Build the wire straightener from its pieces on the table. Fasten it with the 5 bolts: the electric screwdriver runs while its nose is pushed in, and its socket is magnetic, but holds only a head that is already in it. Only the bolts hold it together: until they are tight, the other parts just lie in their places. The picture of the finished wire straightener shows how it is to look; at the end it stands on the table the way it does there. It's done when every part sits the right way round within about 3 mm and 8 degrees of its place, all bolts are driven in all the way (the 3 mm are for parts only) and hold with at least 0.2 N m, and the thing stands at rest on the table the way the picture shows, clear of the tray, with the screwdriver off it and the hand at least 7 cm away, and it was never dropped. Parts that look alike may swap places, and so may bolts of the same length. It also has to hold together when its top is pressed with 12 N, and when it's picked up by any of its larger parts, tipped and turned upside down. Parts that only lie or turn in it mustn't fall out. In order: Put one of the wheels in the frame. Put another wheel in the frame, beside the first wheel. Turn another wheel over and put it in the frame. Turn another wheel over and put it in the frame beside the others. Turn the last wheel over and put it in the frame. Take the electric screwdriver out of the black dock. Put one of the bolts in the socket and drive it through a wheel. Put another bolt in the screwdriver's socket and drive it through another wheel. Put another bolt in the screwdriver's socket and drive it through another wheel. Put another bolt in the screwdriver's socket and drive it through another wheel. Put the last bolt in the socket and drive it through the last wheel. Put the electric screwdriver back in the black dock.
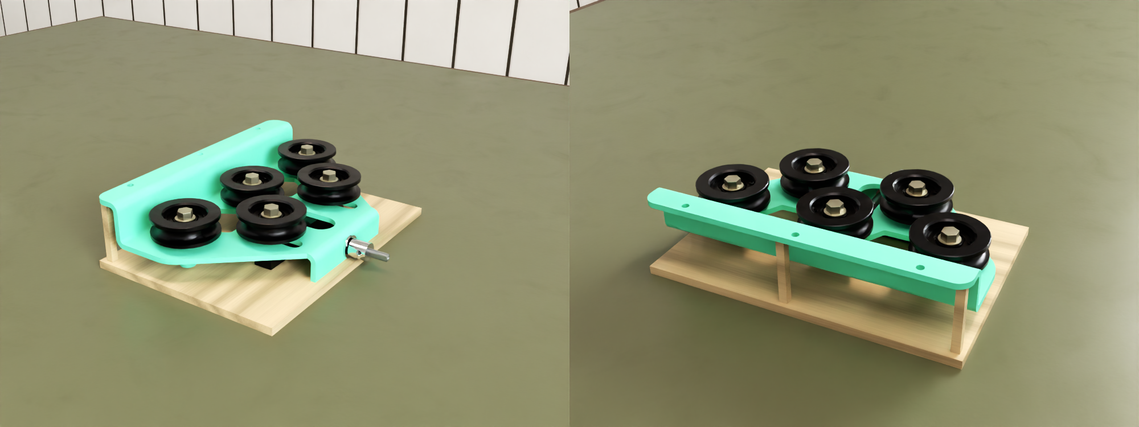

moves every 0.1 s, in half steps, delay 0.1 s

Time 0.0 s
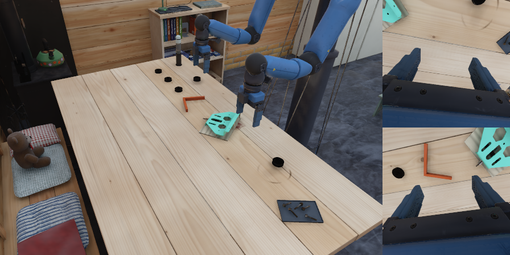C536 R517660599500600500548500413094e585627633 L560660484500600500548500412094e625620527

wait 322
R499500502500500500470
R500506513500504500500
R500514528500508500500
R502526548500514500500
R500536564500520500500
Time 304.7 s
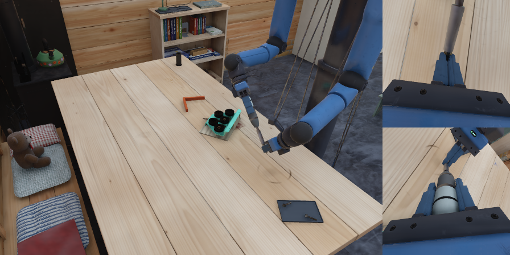C536 R569666503534570438470445422036e608625593 L582695480470579554587500548004e658625497

hold
R500500500499498502500
R500500500494488511500
R500498500489478519500
R502498501487474523500
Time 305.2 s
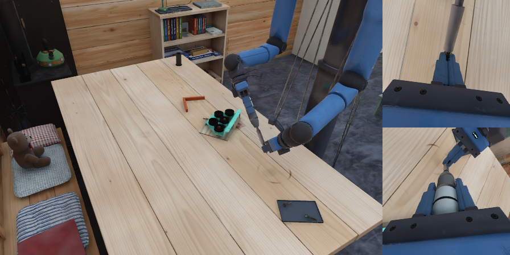C536 R569666503534570438478441422036e608625593 L582695479470578554587501548004e658625497

R502498501487474523500
R502498501487474523500
R501498498487474523500
R501498498487474523500
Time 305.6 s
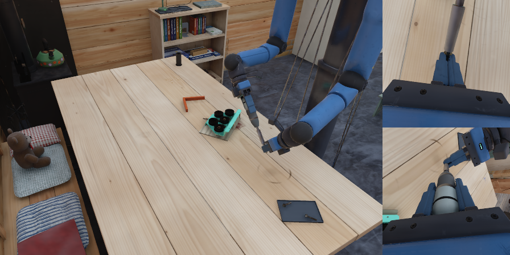C536 R569666504534570438505432427036e608625593 L582695480470578554587501548004e658625497

R500498500487474523500
R500498500487474523500
R502498501487474523500
R502498501487474523500
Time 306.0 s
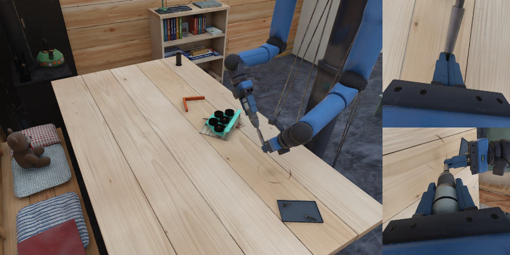C536 R569666503534570438532429437036e608625593 L582695480469578554587501549004e658625497

R502498501487474523500
R501498498487474523500
R501498498487474523500
R500498500487474523500
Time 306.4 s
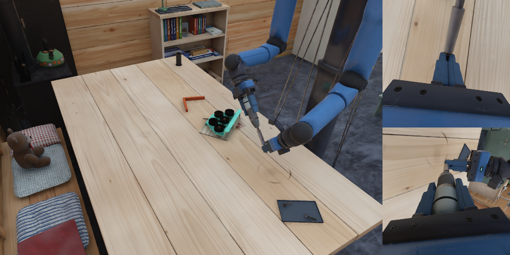C536 R569667503534571438556432453036e608625593 L582695480469578554587501549004e658625497

R500498500487474523500
R500498500488474521500
R499498502487474523500
R501498503485474522500
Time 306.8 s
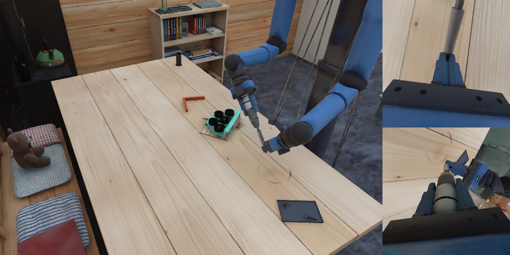C536 R569667503534571438575440473036e608625593 L582695480469578554587501549004e658625497

R502498501488476521500
R501498498493486512500
R501500498
hold
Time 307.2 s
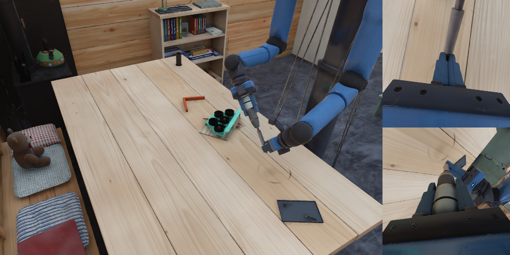C536 R569667503534570438585448488036e608625593 L582695480469578554587501549004e658625497

R503500499
hold
hold
hold
hold
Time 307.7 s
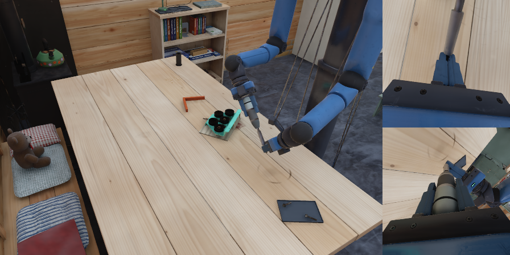C536 R569667503534570438585448488036e608625593 L582695480470578554587500548004e658625497

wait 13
L500500500500500500515
hold
hold
L501500503
hold
hold
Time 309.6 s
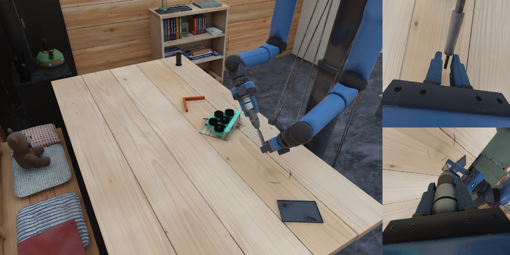C536 R569667503534570438585448488036e608625593 L582695480470578554587500548019e658625497

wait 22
R499494504 L501496496
R493486512 L506484489
R487474525502500501500 L513472477498498499493
R477464538508502503500 L525468456495494496500
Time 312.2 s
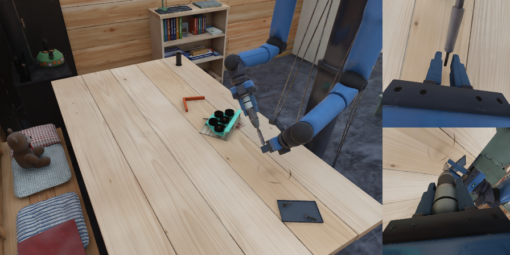C536 R568666504534570438585448488036e608625593 L582694479470578554587501548019e658625497

R466460551515504506500 L533476435491490490500
R451464563524508509500 L537500418487482484500
R440470570534510513500 L541520406482476480500
R435478576537510516500 L542528403480474478500
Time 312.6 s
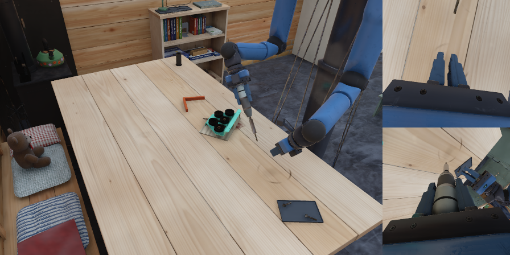C536 R561659515529579446586454479036e608625593 L589690465471584546583498556012e658625496

R436486581539512516500 L542530403479472477500
R438498581541512515500 L542528405478474479500
R442508581541512515500 L542524405478474479500
R446514576537512516500 L543526401479474477500
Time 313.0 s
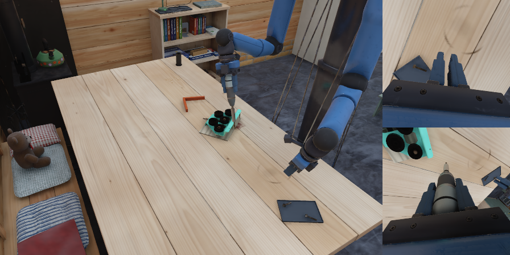C536 R546656532514594470588474461036e603624590 L599696444477593528569496572012e656624492

R454516566531510514500 L543526401479474477500
R462514552526508510500 L544524403479472477500
R471510538519504507500 L544526410478474479500
R483508523511502506500 L536534426483480483500
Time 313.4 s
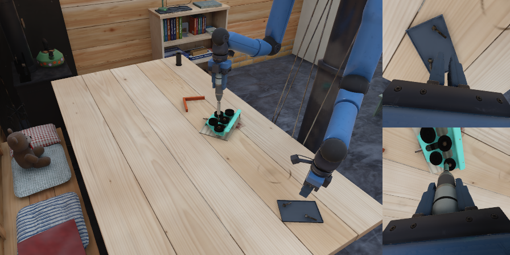C536 R536660547503600493586494450036e600624589 L609702422490599510552497585012e652623483

R493508512507502505500 L527540450488486487500
R498506506 L513536475
R499506502 L504528495496498499500
R502506501 L500518500
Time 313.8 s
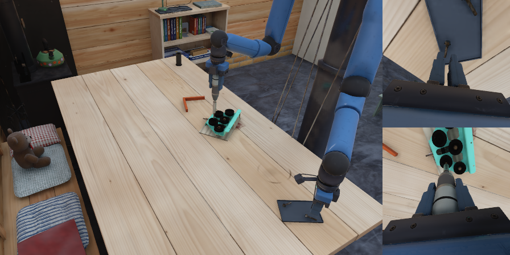C536 R533662550500600499586500449036e600624589 L614710411499600501543500590012e649620476

R502506501 L499510502
R500504500
R501504498
hold
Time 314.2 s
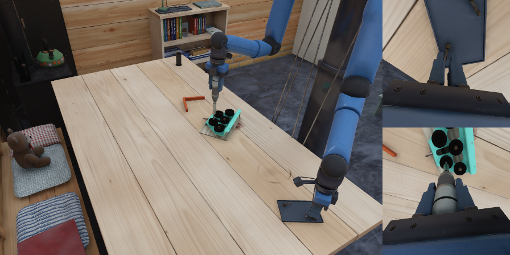C536 R533664550500600499586500449036e600624589 L614712411499600500542501591012e649620475

hold
hold
hold
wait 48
R499500502
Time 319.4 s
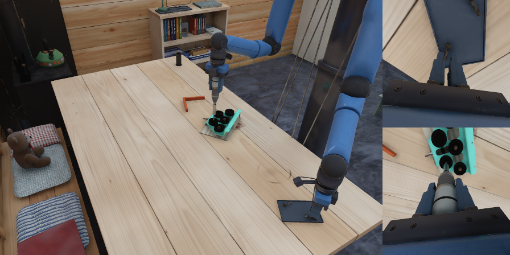C536 R533665550500600499586500449036e600624589 L614712411499600500542501591012e649620475

hold
R500502500
hold
hold
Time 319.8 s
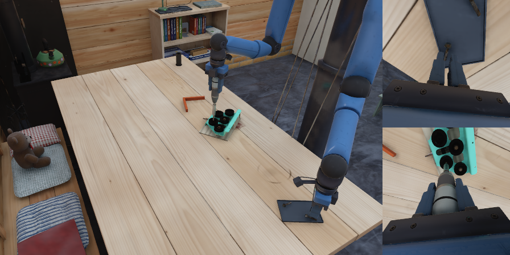C536 R533666550500600499586500449036e600624589 L614712411499600500542501591012e649620475

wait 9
R500498500
R500502500
R502506501
R502508501
R502506501
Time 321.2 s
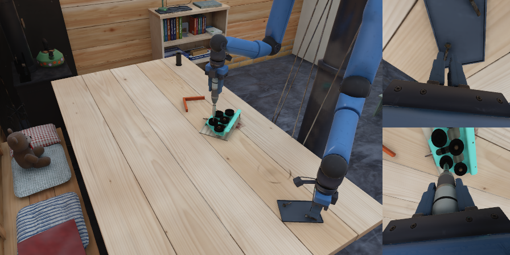C536 R533667550500600499586500449036e601624589 L614712411499600500542501591012e649620475

R502506501
R499504502
R499502502
R500498500
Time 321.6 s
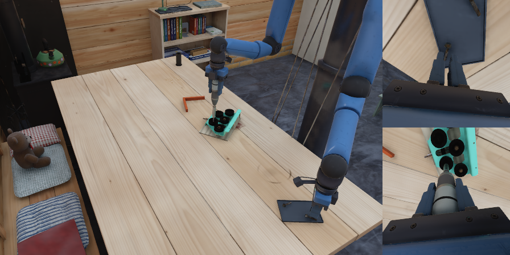C536 R533669550500600499586500449036e601624590 L614712411499600500542501591012e649620475

hold
R500496500502500501500
hold
hold
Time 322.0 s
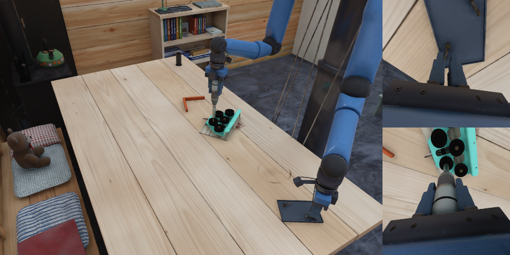C536 R533669550500600499586500449036e601624590 L614712411499600500542501591012e649620475

hold
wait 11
R502498501
R502504501
R502508501
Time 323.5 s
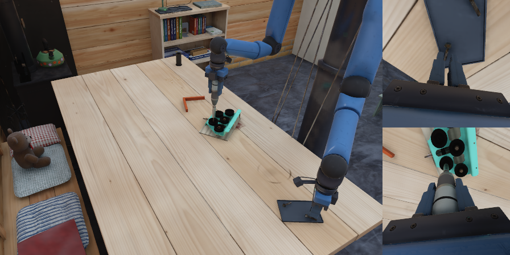C536 R533669550500600499586500449036e601624590 L614712411499600500542501591012e649620475

R502510501
R502510501
R500510500
R500510500
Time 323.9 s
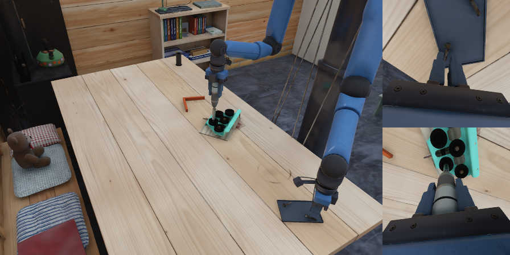C536 R533672550500600499586500449036e602624590 L614712411499600500542501591012e649620475

R502510501
R502510501
R501512503
R501512503
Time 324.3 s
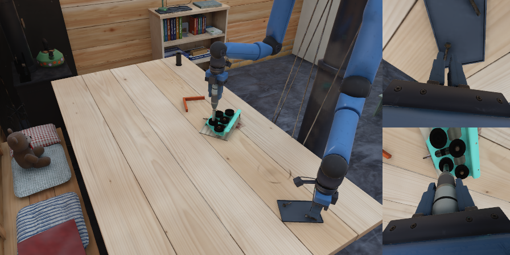C536 R533674550500600499586500449036e602624590 L614712411499600500542501591012e649620475

hold
R499510502
R499510502
R501512503
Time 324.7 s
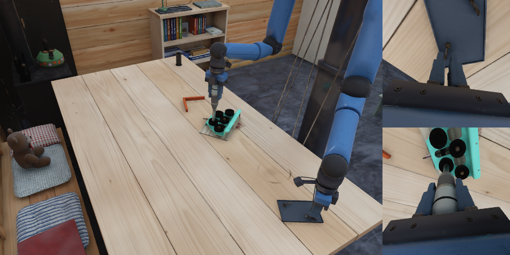C536 R533675550500600499586500449036e602624590 L615712411499600500542501591012e649620475

hold
hold
R499512502
hold
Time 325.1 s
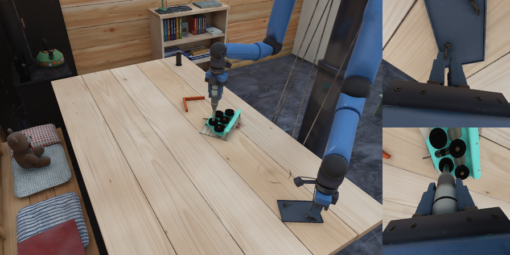C536 R533675550500600499586500449036e602624590 L615712411499600500542501591012e649620475

R501512503
R501512503
hold
R501512503
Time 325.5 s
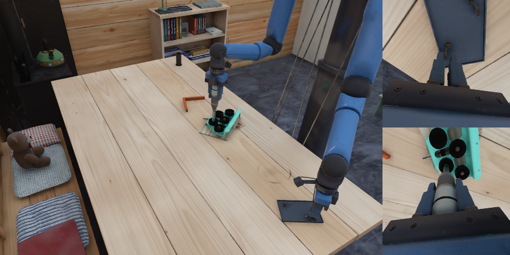C536 R533676550500600499586500449036e602624590 L615712411499600500542501591012e649620475

hold
R501512503
hold
R499512502
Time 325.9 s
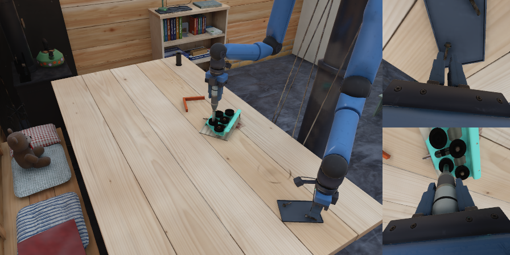C536 R533676550500600499586500449036e602624590 L615712411499600500542501591012e649620475

R499512502
R501512503
R501512503
hold
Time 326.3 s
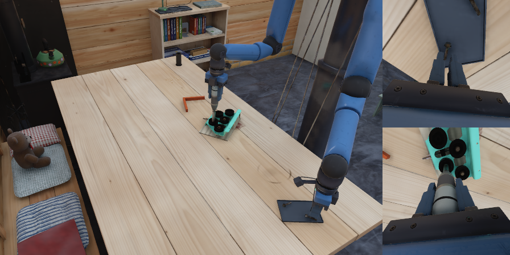C536 R533676550500600499586500449036e602624590 L615712411499600500542501591012e649620475

R501514503
hold
hold
R501512503
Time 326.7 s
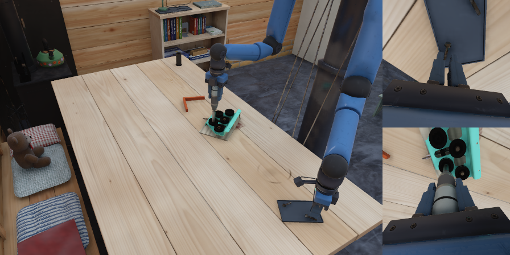C536 R533676550500600499586500449036e602624590 L615712411499600500542501591012e649620475

hold
hold
hold
hold
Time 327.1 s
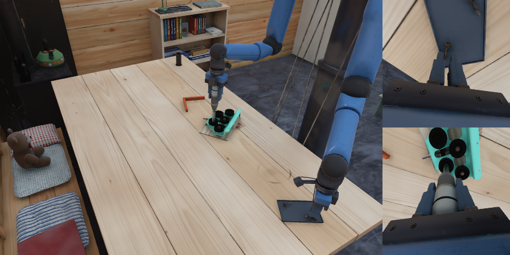C536 R533676550500600499586500449036e602624590 L615712411499600500542501591012e649620475

hold
hold
hold
hold
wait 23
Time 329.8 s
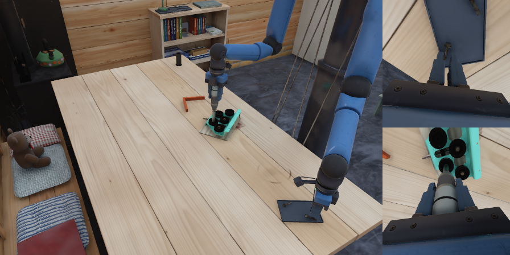C536 R533676550500600499586500449036e602624590 L615712411499600500542501591012e649620475

hold
hold
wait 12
R501502503 L498506499
R499488504 L500514500
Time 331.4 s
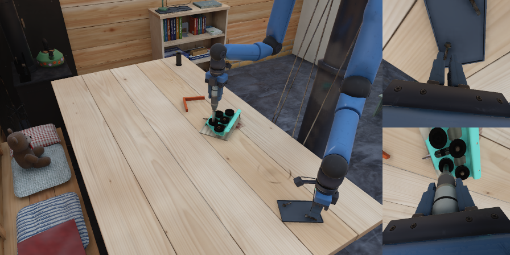C536 R533676550500600499586500449036e602624590 L615712411499600500542501591012e649620475

R499468504 L499518502
R501452503 L499518502
R502452501 L500514500
R502466501 L500512500
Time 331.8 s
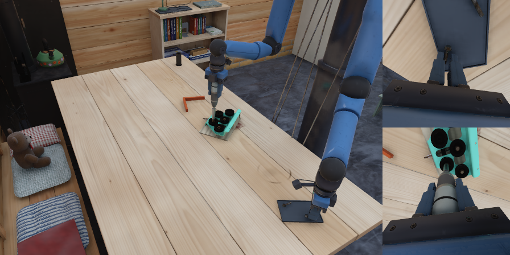C536 R533670550500600500586500449036e601624590 L614716411499600500542501591012e648620473

R502478501 L502510501
R501488498 L502508501
hold
R500496500
